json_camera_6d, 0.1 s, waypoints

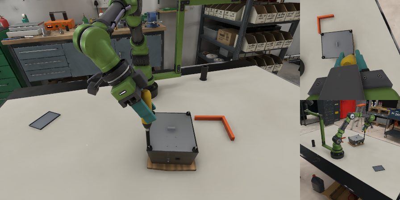R -1 33 441, 54 70 47, 1 55 -83, 35. Camera 505, -4 -83 -56
{"arm": {"position": [-0.001, 0.033, 0.441], "rotation": [0.844, -0.453, -0.288, 0.013, 0.553, -0.833], "gripper": 0.035}}

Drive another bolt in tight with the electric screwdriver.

{"arm": {"position": [-0.001, 0.035, 0.442], "rotation": [0.845, -0.457, -0.277, 0.025, 0.552, -0.833], "gripper": 0.000}}
